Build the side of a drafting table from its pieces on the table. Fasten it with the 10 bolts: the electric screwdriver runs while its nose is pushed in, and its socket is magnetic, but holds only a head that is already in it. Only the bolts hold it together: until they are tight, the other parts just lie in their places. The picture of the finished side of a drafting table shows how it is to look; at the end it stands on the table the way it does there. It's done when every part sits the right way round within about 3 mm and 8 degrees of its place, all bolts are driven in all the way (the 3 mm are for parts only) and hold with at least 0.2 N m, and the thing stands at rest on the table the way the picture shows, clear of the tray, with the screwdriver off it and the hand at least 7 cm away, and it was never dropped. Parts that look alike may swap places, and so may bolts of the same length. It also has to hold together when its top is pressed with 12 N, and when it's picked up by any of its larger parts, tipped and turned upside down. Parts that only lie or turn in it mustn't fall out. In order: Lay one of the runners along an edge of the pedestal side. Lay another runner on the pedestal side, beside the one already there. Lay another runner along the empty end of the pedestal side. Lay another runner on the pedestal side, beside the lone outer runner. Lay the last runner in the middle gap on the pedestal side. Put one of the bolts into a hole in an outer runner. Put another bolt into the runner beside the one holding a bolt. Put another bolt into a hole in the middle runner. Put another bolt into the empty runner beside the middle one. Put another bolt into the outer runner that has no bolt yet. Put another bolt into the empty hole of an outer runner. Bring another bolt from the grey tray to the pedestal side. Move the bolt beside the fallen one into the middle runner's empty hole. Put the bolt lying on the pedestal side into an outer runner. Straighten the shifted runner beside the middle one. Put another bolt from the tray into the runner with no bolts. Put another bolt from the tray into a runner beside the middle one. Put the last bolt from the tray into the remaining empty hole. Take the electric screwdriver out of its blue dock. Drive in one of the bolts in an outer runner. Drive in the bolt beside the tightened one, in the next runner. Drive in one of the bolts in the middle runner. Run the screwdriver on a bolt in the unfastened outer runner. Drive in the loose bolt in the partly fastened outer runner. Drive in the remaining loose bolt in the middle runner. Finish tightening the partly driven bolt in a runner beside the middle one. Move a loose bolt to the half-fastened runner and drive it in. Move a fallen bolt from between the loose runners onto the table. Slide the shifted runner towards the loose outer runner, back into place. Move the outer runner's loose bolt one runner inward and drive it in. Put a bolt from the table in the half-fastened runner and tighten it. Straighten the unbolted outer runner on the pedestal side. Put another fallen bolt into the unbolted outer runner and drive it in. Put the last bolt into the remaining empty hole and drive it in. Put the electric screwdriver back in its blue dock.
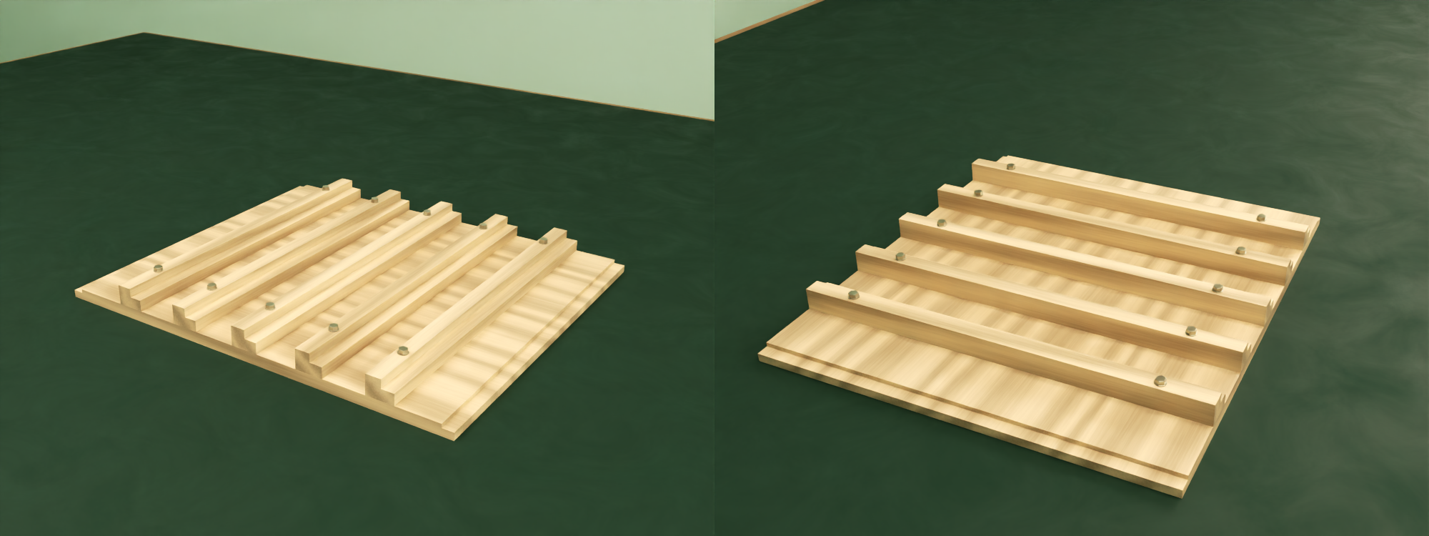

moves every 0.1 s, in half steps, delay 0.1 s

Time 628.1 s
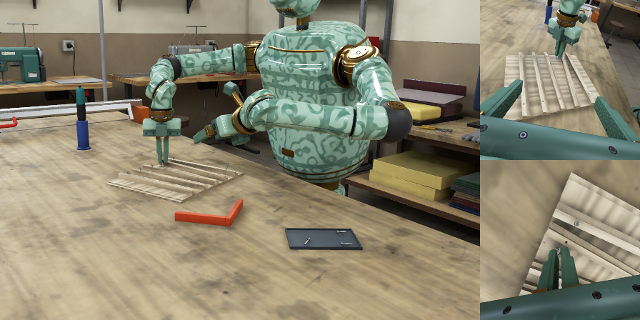C515 R444602617501600500599499510006e439536689 L486569560446545571581502559110e587549525

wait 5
R501498502500492500500
R501498502500482500500
R500498500500468500500
R500498500500456500500
R500498500498440501500
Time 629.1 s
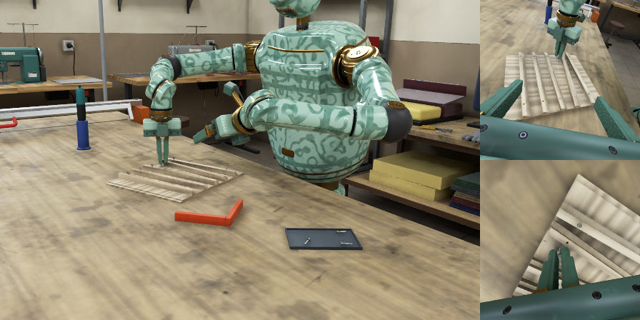C515 R444602617502600500597498523006e439535688 L486569560446545571581502559110e587549525

R500498500498428501500e499478496
R501498502501422502500
R501498502501422502500
R501500502500422500500
R501500502500420500500
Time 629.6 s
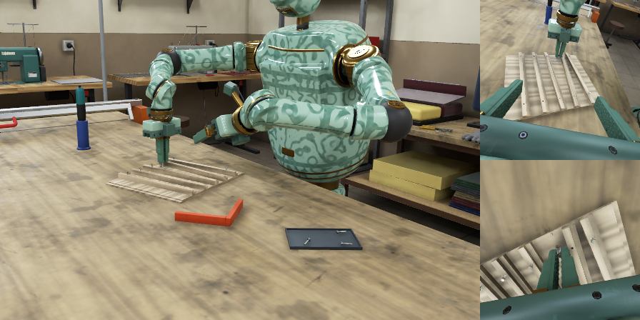C515 R444602617501600501564499577006e439530687 L487569560446545571581502559110e587549525

R501500502500420500500
R501498502500422500500
R501498502500422500500
R501498502500420500500
R501498502500420500500
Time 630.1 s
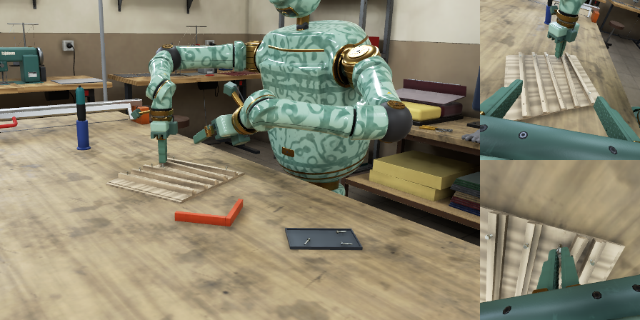C515 R443602618500600501497499600006e439527687 L486569560446545571581502559110e587549525

R501498502500422500500
R500498500500422500500
R500500500500422500500
R500500500500420500500
R501500502498420501500
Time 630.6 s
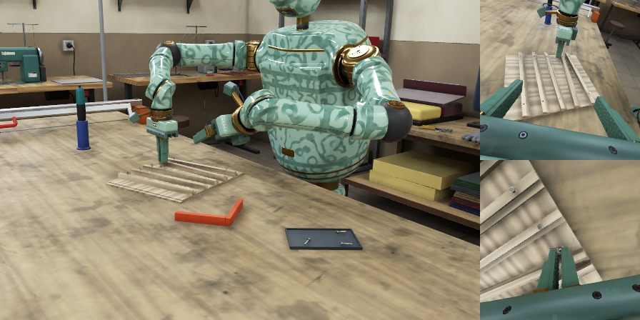C515 R442602618500600501432499573006e439524686 L486569560446545571581502559110e587549525

R501498502498420501500
R499498503500422500500
R500500500500422500500
R500500500500420500500
R500498500500420500500
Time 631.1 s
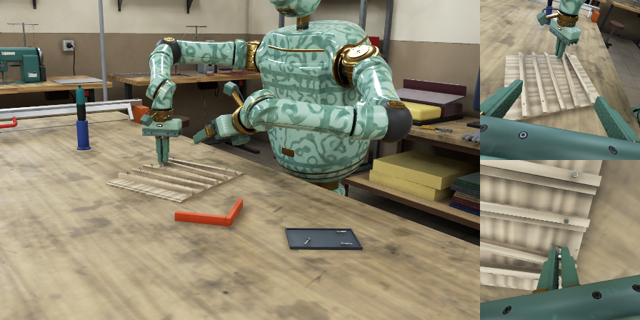C515 R442602617499600500400499509006e439521685 L487569560446545571581502559110e587549525

R500500500500420500500
R500500500500422500500
R500498500500422500500
R500498500500420500500
R500500500500420500500
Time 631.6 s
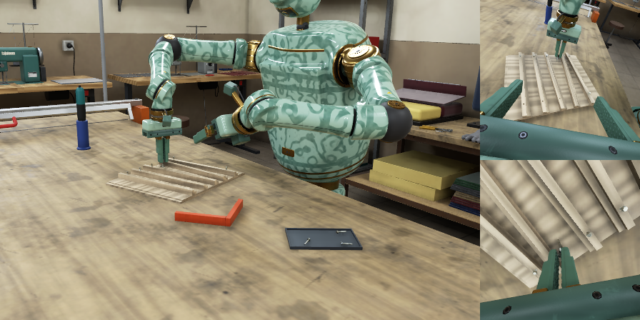C515 R442602616500600500419500441006e440519684 L486569560446545571581502559110e587549525

R500500500498422501500
R500500500498420501500
R500498500500422500500
R500498500500422500500
R501500502500422500500e503486493
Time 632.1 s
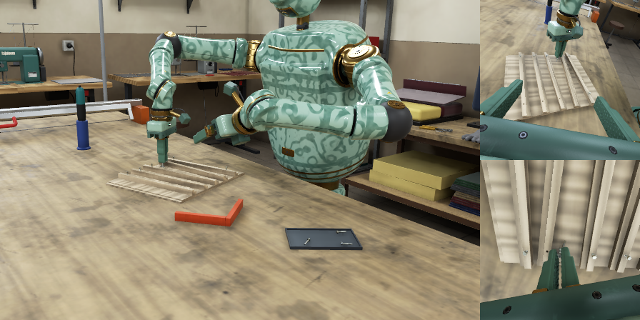C515 R443602616500600499480499402006e440516683 L486569560446545571581502559110e587549525

R501500502500420500500
R500498500500428500500
R500498500500438500500
R501498502500452500500
R501500502500466500500
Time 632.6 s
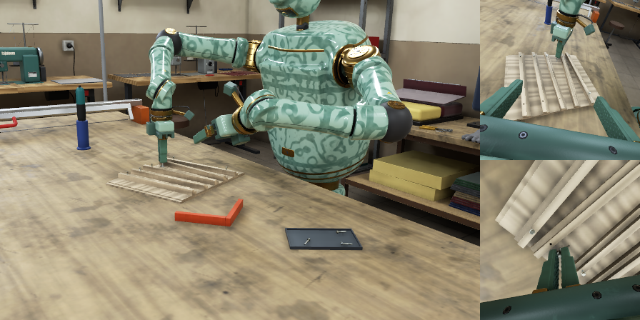C515 R443602616501600499545499411006e440514682 L486569560446545571581502559110e587549525

R500500500500482500500
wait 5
R501498502
hold
hold
R500498500
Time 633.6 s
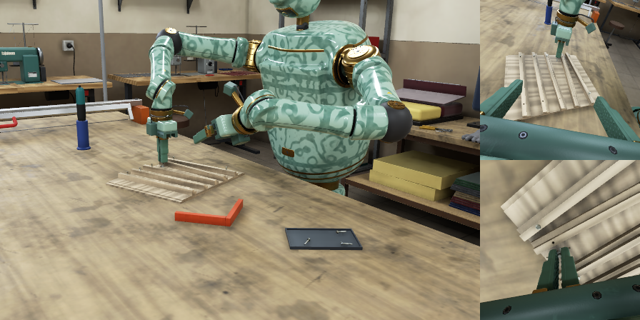C515 R443602616501600499559499419006e440513682 L486569560446545571581502559110e587549525

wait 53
R501498502
R501496502
R500492500
R502490499
R502484499
R501476502
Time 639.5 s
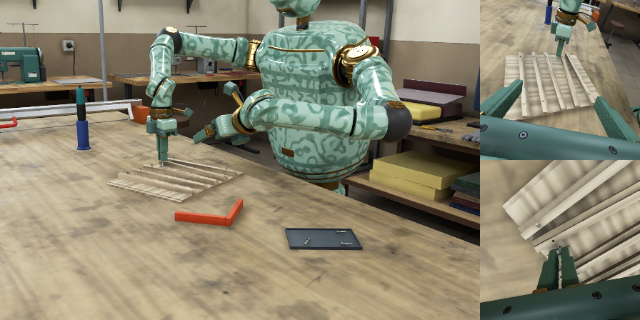C515 R443601616501600499559499419006e441513682 L486569560446545571581502559110e587549525

R503462501
R508446494500502500500
R518438483500504500500
R529434471500508500500
R541438458500510500500
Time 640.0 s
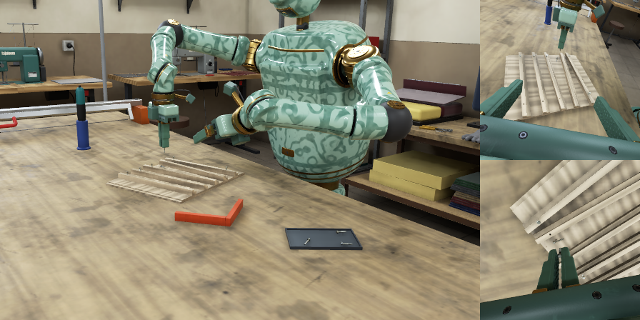C515 R446588614501600499557499418006e442507683 L486569560446545571581502559110e587549525

R552450445500512500500
R563466436500512500500
R568480433500512500500
R569494430500510500500
R570506432500510500500
